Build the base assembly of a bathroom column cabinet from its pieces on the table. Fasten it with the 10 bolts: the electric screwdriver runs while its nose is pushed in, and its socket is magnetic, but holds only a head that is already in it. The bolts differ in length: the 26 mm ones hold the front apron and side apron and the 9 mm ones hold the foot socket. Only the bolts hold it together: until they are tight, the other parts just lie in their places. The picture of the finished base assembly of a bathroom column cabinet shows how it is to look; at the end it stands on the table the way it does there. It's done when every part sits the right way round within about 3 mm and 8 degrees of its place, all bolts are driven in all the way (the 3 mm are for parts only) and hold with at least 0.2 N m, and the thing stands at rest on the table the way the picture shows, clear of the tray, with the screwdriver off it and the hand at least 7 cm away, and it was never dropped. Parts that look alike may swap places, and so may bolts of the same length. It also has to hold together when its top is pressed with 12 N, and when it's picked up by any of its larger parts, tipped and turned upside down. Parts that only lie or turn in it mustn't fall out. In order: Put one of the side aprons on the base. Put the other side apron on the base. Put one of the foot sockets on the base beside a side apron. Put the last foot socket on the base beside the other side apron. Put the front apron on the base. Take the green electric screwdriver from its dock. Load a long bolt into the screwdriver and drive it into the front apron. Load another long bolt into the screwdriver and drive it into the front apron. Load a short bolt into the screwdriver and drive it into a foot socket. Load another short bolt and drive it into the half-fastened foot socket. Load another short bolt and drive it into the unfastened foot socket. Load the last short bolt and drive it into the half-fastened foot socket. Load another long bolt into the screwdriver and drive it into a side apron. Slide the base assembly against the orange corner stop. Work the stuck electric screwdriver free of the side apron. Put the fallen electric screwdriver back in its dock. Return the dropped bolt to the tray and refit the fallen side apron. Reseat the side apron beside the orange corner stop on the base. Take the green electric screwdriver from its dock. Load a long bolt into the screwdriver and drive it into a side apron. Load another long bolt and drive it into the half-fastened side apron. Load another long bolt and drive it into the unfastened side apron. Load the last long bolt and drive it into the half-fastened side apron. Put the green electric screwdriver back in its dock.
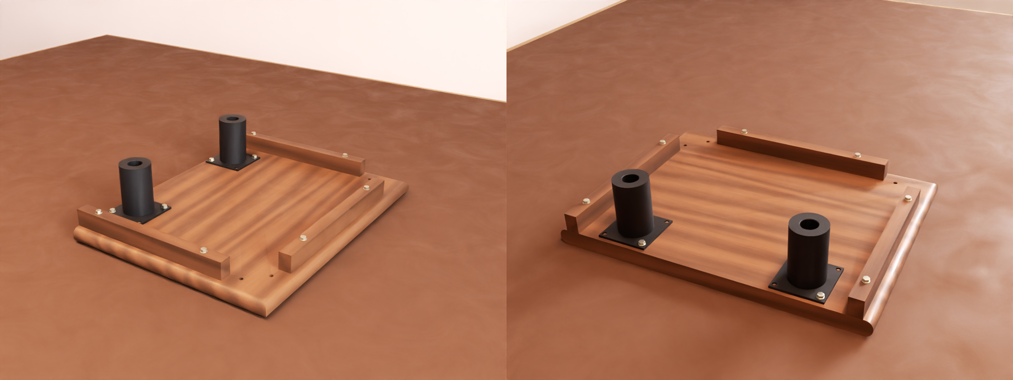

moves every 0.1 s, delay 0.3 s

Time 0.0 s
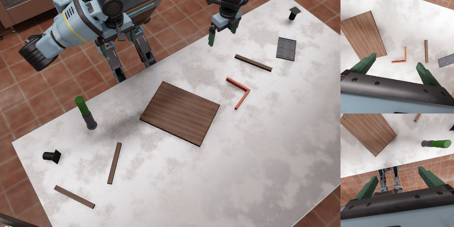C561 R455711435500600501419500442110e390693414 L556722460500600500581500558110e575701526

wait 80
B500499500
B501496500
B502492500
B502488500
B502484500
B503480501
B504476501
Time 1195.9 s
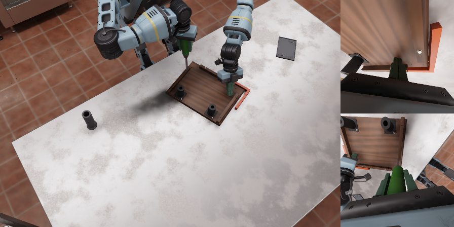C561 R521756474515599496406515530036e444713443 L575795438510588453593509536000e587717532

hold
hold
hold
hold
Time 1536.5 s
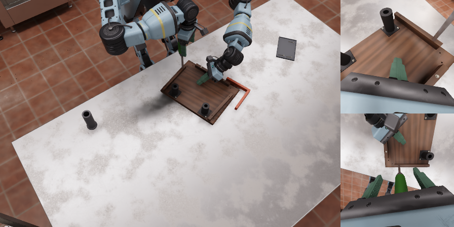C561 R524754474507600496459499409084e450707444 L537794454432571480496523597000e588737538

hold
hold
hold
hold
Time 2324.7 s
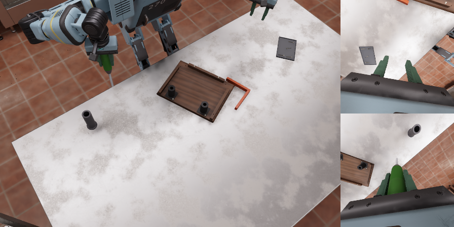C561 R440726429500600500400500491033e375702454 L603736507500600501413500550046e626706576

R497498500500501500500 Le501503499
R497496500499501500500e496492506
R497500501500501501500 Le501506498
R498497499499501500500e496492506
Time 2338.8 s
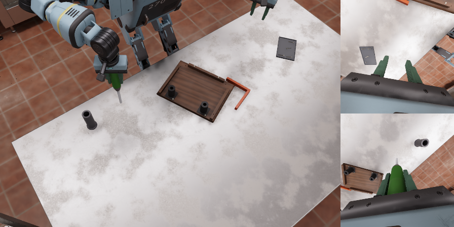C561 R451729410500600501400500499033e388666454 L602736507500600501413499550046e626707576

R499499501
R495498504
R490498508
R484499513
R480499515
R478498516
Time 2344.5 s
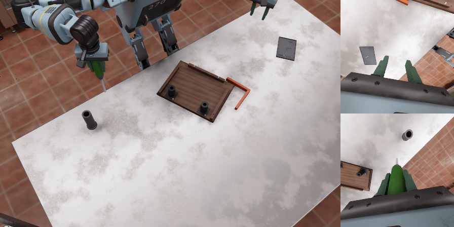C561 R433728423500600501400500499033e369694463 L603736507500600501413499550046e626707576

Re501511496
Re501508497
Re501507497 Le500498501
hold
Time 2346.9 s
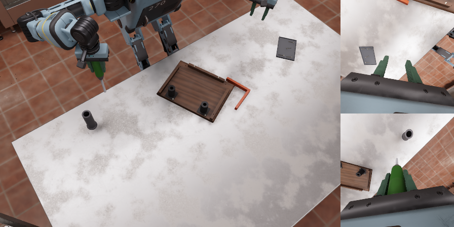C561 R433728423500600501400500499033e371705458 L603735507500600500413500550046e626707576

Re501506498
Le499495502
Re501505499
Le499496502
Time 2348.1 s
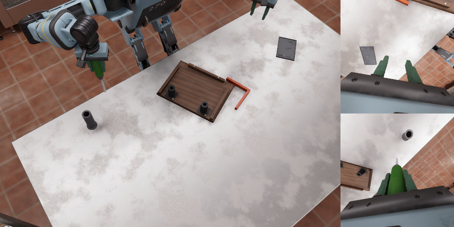C561 R433728423500600501400500499033e372707457 L603736507500600501413499550046e627709575

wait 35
R501499500
R505499498
R511500495
R520501491
R529501486
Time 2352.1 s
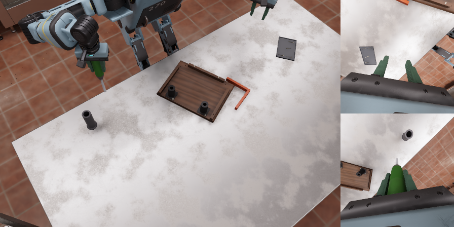C561 R433729423500600501400500499033e372707456 L602736507500600501413499550046e627709575

R538502483
R545502484500498499500
R549501491500493499500
R550499498499489500500
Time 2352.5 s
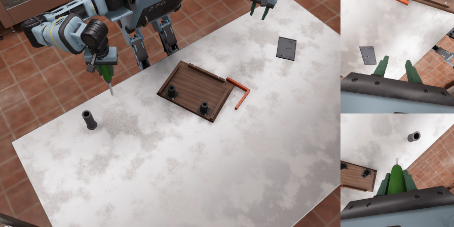C561 R446730417500600501400500499033e381703447 L602736507500600501413499550046e627709575

R549498504499486500500e535487477
R547499508500484499500 Le500500500
R544501508500484499500e534491484
R539502507500486500500 Le500503499
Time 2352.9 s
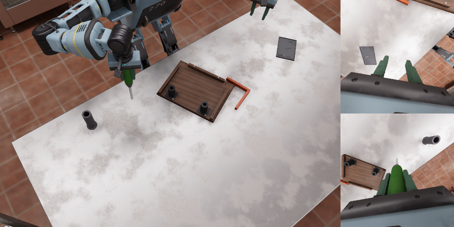C561 R467730416500600501401500484033e397698435 L603736507500600501413499550046e627708575

R532497506499488500500e527492490
R524499505500491500500 Le500497501
R515501503501494500500
R510496501
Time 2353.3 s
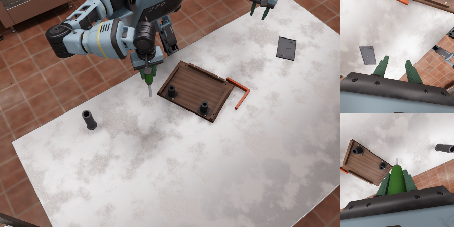C561 R485730419500600500407500463033e411694429 L603736507500600500413500550046e627709575

R504501501500499500500
hold
hold
hold
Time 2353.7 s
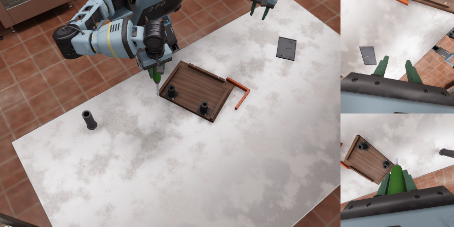C561 R490731420500600501410500457033e415694428 L602736507500600501413499550046e627709575

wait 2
B501503500
B502509500
B504515500
B506520500
B508525500
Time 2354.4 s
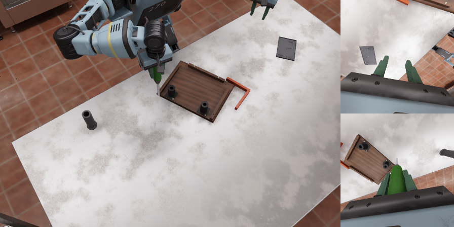C561 R491731420500600501410501457033e417694428 L604736508500600501413499550046e628709576

B510529500
B510531500
B510533500
B511534500
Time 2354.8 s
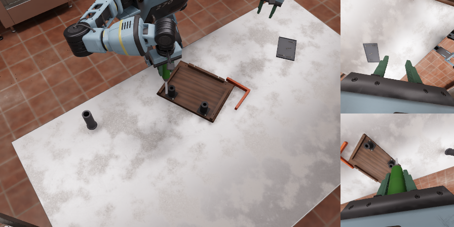C561 R502731424500600501410501457033e427694431 L615736511500600501413499550046e639709579

B511534500
B510533500
B509531500
B508527500
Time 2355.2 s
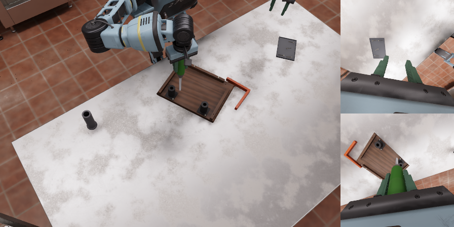C561 R517731428500600501410500457033e442694436 L630736516500600501413499550046e654709584

B507523500
B506518500
B504512500
B502506500
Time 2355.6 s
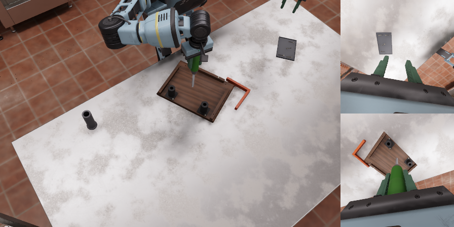C561 R530731432500600501410500457033e455694440 L642737520500600501413499550046e666709588

hold
hold
hold
hold
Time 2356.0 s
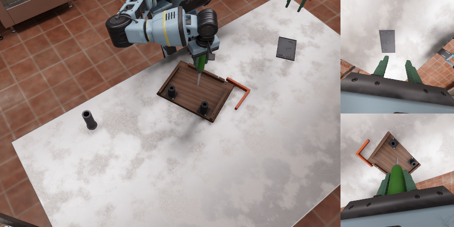C561 R533731433500600501410500457033e458694441 L646737521500600501413499550046e670709589

hold
hold
hold
hold
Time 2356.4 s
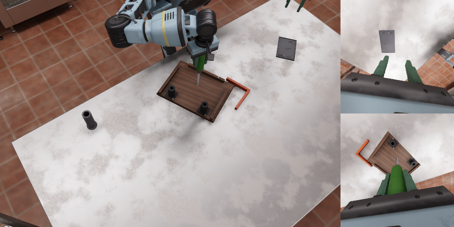C561 R533731433500600501410500457033e458694441 L646736521500600501413499550046e670709589

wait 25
L500500500500500500503
R503499501 L502503499500503500500
R507499504 L504507498500507501491e500496504
R515498508500499500500 L509517496499514502500
R523496512500498500500 L514527494498523502492
R532496515500497500500 L517536492499530503500
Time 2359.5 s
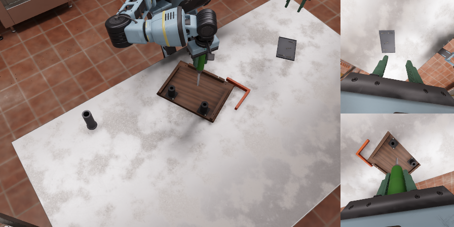C561 R534731434500600501410500457033e459693441 L646737520499600501415499553049e670708589

R539495517500496500500 L518539490499533504495
R543495519500496500500 L519541490498535504500e500513500
R544495522500497499500e543489500 L520542490498536503497
R545494524500497499500 L521541490498535503500
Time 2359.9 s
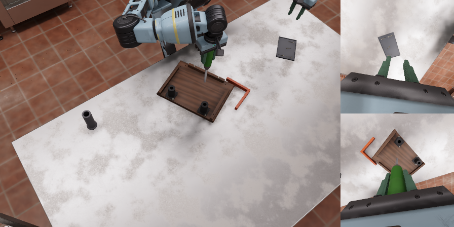C561 R545730439499600501411500454033e472691439 L652750518495600501441497580029e670714591

R546492522499496500500 L519539490498534504500
R545494521500496500500 L516536491498530503500
R543493521500496499500 L514528492498525502500
R538494520500497499500e539492512 L510519495499518501500
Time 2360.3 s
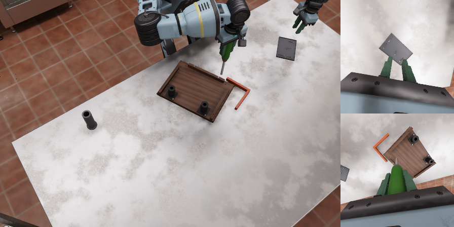C561 R565727449499600501414500449033e493687440 L661769513490599502490497599026e669720588

R534495519500497500500 L506512497499512501500
R529496516 L503506499499506500500
R524498513500498499500 L501503500500502500500
R517498509500498499500
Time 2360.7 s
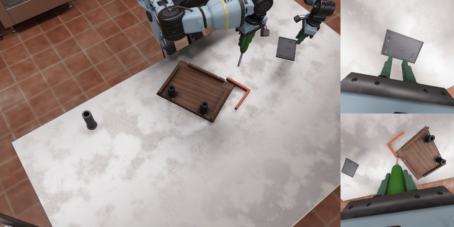C561 R583725458499600501417500445033e511684445 L667780510487599504524499597026e668723584

R509499505
R504499502
hold
hold
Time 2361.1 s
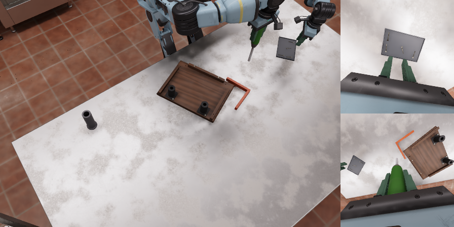C561 R593724463500600501418500442033e519684448 L667781510487599505528499596026e668723584

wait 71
L500501501
L499504502500497499500
L498508504500492497500
L496514509499485495500
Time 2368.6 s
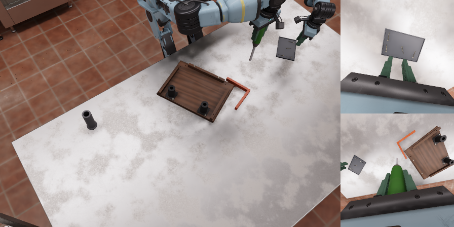C561 R593724463500600501418500442033e519684449 L667781510487599505528499596026e668723584

L494519513499480493500
L494521512500480493500
L496519509499483494500
L498514505499488496500
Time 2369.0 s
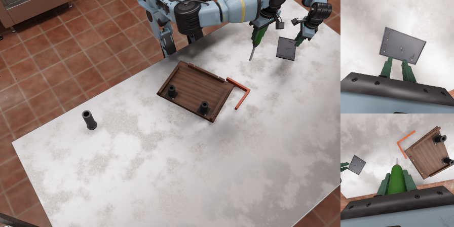C561 R593724463500600501418500442033e519684449 L666786513492600502511499599026e668725589

L499508503500492498500
L499504501
hold
hold
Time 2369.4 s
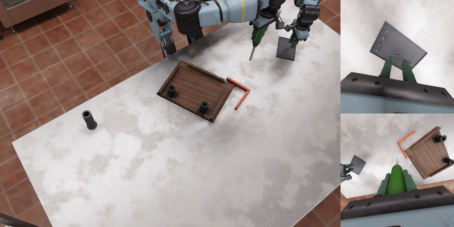C561 R593724463500600501418500442033e519684449 L664793516500600501488499599026e668727592

hold
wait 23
L500502500500499500489
L499505500500497500500
L499509500500497500487
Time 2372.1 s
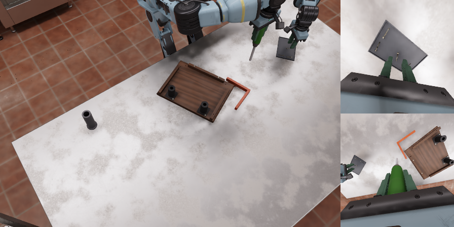C561 R593724463500600501418500442033e519684449 L664794516500600501486499599026e668727592

L499511499500498500500
L500510499500498500500
L500508499
L500505499
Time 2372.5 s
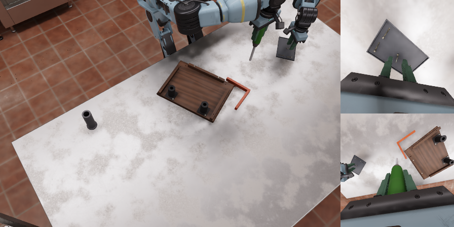C561 R593724464500600501418500442033e519684449 L664797516500600501483499598017e667729591

L500502500
L500501500500500500487
hold
hold
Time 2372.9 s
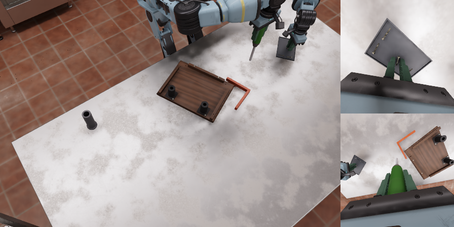C561 R593724464500600501418500442033e519684449 L664799516500600501482499598013e667730591

hold
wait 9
L500497501
L499491500
L494481496498499503500
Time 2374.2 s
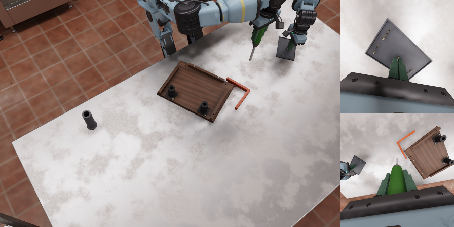C561 R593724463500600501418500442033e519684449 L664799516500600501481499598002e667730591

L486473491497498507500
L472477482494497514500
L459487472491495522500
L452493468489493526500
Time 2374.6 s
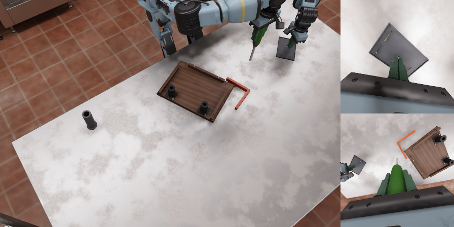C561 R593724464500600501418500442033e519684449 L661792514495600498480501598002e668728591

L451494466489493527500e497514491
L451495466489493527500
L452495466488493527500
L454493465488493527500
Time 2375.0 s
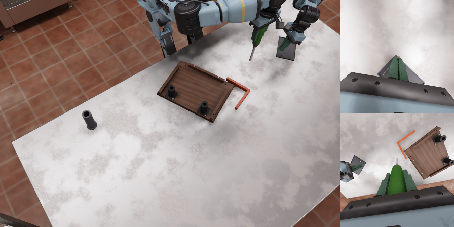C561 R593724463500600501418500442033e519684449 L641787500461590482470506595002e666732587

L454492464488493527500
R500504501 L455492465488493527500
R500509501 L457493468489493527500
R499514501e499504498 L458493470489493525500
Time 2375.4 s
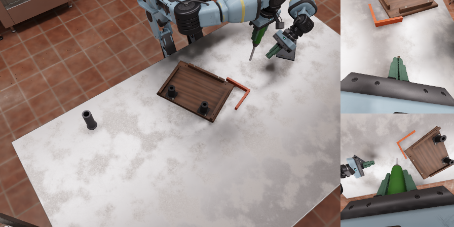C561 R593724464500600501418500442033e519684449 L621784485432563463457507590002e662744582

R499517501 L461493472490493523500
R500517500 L468494476492495520500e474529488
R500517498 L476495481493496516500
R501514498 L484497486495497511500
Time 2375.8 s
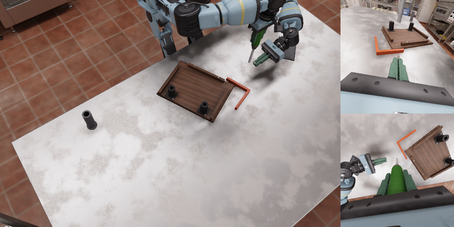C561 R593730464500600501418500442033e519687448 L602781471419527448447503584002e652760576

R501509498 L489499492497498506500
R501503499 L495499496498499503500
L498500499
hold
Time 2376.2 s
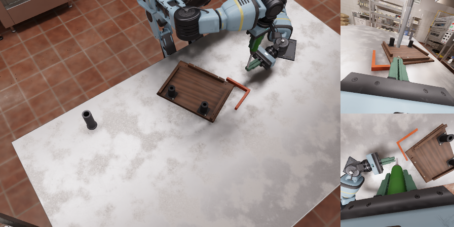C561 R593737463500600501418500442033e518690447 L595779465418508443443500582002e644767573

hold
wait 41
R501499500500500501500
R502499499502500502500
R502499499503499502500
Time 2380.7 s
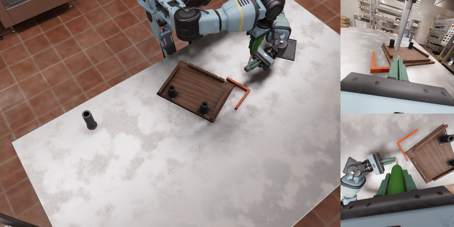C561 R594737463500600501418500442033e519690447 L594779464418507443442500582002e643768572

R502500499
R501499500501500501500
R500499500
hold
